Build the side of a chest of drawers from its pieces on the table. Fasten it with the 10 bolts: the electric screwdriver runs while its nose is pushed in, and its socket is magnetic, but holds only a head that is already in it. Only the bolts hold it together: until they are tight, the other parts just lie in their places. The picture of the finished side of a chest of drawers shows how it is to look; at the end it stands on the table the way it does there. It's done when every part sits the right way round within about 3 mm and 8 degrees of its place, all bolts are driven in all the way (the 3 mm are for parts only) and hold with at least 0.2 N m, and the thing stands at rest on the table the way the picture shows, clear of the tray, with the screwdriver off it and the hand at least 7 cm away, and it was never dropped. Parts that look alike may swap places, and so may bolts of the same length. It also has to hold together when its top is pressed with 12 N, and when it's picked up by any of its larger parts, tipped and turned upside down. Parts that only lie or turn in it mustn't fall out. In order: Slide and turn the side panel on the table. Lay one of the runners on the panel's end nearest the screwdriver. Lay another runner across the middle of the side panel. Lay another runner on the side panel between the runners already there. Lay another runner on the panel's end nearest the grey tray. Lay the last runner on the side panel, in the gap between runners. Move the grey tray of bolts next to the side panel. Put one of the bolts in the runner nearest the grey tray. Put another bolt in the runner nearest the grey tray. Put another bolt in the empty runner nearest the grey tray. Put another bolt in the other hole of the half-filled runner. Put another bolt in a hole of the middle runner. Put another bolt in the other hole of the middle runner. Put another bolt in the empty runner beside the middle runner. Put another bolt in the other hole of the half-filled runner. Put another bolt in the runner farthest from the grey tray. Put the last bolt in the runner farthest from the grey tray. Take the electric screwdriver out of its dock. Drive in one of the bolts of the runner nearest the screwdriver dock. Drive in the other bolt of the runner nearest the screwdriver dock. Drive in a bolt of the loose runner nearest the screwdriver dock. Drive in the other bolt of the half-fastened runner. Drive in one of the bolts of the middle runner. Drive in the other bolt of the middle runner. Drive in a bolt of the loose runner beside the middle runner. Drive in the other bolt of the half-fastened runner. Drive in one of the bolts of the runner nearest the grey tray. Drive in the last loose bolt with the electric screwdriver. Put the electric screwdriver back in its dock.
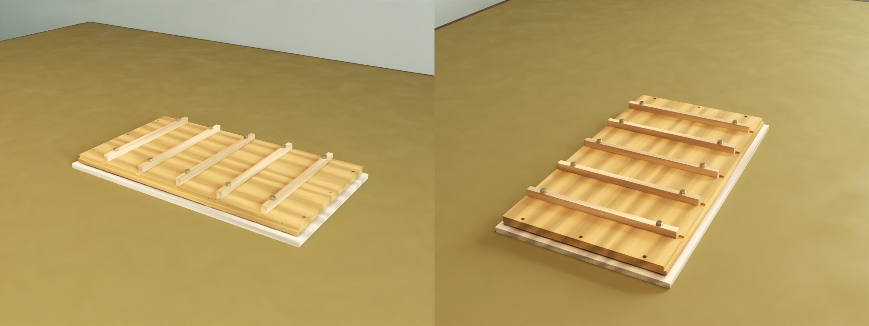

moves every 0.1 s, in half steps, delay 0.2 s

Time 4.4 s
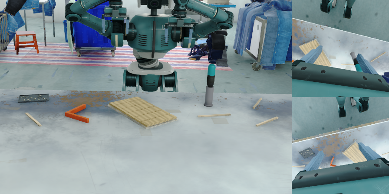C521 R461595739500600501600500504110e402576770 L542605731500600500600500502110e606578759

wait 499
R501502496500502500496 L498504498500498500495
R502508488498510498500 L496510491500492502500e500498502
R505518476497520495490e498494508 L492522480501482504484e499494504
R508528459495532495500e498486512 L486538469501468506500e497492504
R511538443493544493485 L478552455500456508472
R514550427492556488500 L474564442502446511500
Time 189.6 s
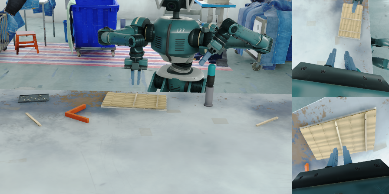C521 R490650697500600501600500493016e447605759 L570619680446584496496502600029e651602726

L548490485534440492497
L550492483532438490500
L550498485532436490500
L548508485532436492500
L545520486530436492500
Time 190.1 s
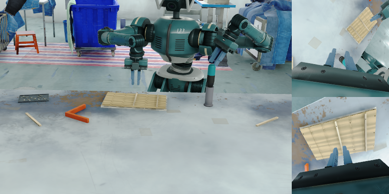C521 R489650697500600501600500493016e447605759 L583616676455589496441473576028e652601727

L541528488528434491500
L539532487526436491500
L539536487526436491500
L539538487524436490500
L539536487522434490500e506500509
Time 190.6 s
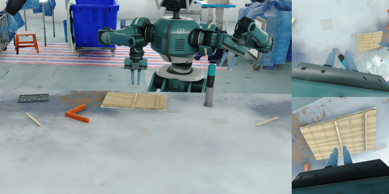C521 R490650697500600501600500493016e447605759 L594623673463593496410465526028e654602729

L539536487522434492500
L539534489520434492500
L541536489518434489500
L539536489516434491505
L539536489516434491500
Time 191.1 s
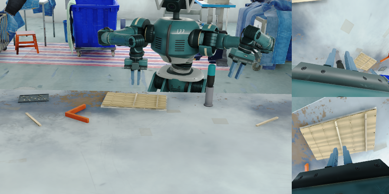C521 R490650697500600501600500493016e447606759 L606634669475597497414476454028e656603731

L539534487516434491500
L539534487514434490497
L539536487512432490500
L539536489510432492500
L539536489510432492500
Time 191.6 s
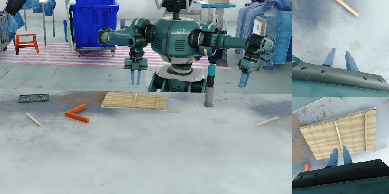C521 R489650697500600501600500493016e447606759 L615643666484599498453491412030e656605732

L539534489508432489500
L537536489506432489500
L539534487506432491500e500498500
L539536487506434491500
L532540490503442493500
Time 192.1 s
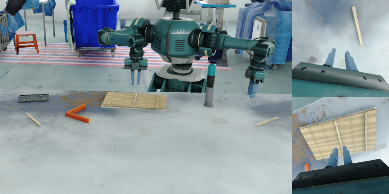C521 R489650697500600501600500493016e447605759 L626653662494600499517500401030e657607732

L526542491502450492500
L520538494501464494500
L513532496501478496500
L506524499
L502516500500498500500
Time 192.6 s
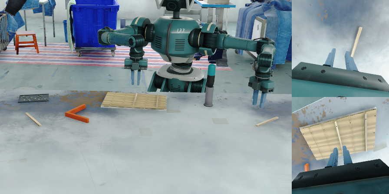C521 R489651697500600501600500493016e447605759 L634664659500600501561500420030e656608731

hold
hold
hold
hold
hold
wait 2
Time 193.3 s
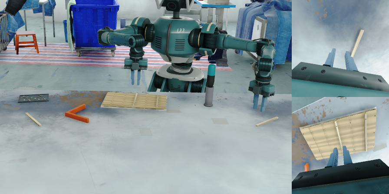C521 R490651697500600501600500493016e447605759 L634666659500600501561500421030e656608731

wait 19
L500500500500500500503
L499502494
L498504487498500500497
L499506475
L499508465500500500492
L496512455
L496514446
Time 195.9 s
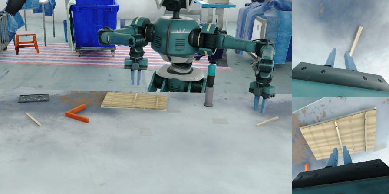C521 R490650697500600501600500493016e447605759 L634667654500600500561500421025e653608727

L496516448498500500500
L496518456498500500497
L499520471498500500507
L499520484
L500518492
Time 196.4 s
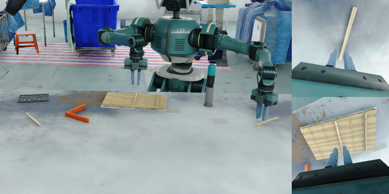C521 R489651697500600501600500493016e447605759 L633673642500600499561500421022e641610717

L501516496
L502512498
L500508500
hold
hold
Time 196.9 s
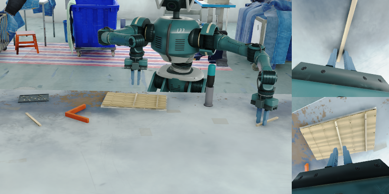C521 R490650697500600501600500493016e447605759 L633676641500600499561499421022e640612716

hold
hold
hold
hold
L500500500500500500478
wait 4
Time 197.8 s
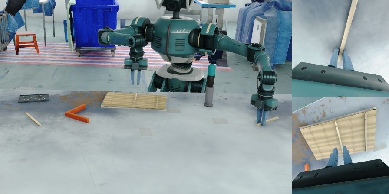C521 R490650697500600501600500493016e447605759 L633676641500600499561499421009e640612716

hold
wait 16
R502498500500508498500 L500498500
R506494501499518496500 L500492500
R510490502499530494500 L500484500
R513486505498544489505 L500478500
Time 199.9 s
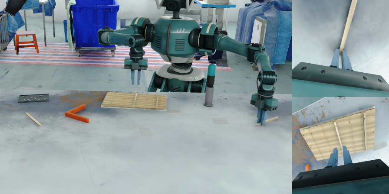C521 R490650697502600501599499487016e447605759 L633675641500600499561499421009e640612716

R517482505499558485500 L498468502500504502500
R519482506499566484500 L493458505502510502500
R521480506501568484500 L486446510503518505500
R522480504503570482500 L479434516502528509500
R521480506506570481500 L472424519502536511500
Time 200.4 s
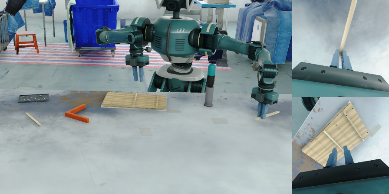C521 R494645699514599496576487437021e444605761 L631665642498600500555501416009e641608717

R521478506508570479500 L467416522502542513500
R521478506510570480500 L465412524501546515500
R521478506510570478504 L465410524501546515500
R521480506513568476500 L465408524499546514500
R519480506515566476500 L465412524499546514500
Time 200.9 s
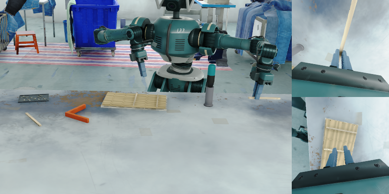C521 R500639701528595489517484403022e440606764 L623642648487599504517506402009e643602719

R519478506519568475500 L463412525499546516500e488466498
R519478506519566475500 L460418527497544516500
R521478506521564476500 L453434534495544517500
R521478506523564474500 L443452540495544517500
R519480506524562472500 L434472546495544517500
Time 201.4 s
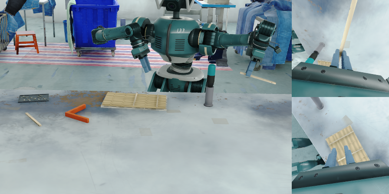C521 R505634703541590483454505411025e437606766 L611619657475596509473502404009e641595719

R519480506526562472500 L423484552492544519500
R519478506528560471500e490492510 L420494554490542520500
R519476506530560471500 L420500556490542520500
R519478506532560470500 L417500560490542520500
R519478506532556470500 L417498560490540520500
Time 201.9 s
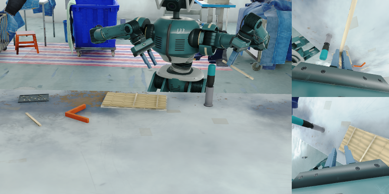C521 R511628705553582478419540457025e435605769 L591614671463592513437486424009e645598721

R519480506535554468500 L418498558488540522500
R521480506534552470500 L418498558486542522500e502502500
R524488503530542473500 L418498558486540522500
R525498499523534478500 L416500557485540524500
R523512494517522487500 L418506554483538523500
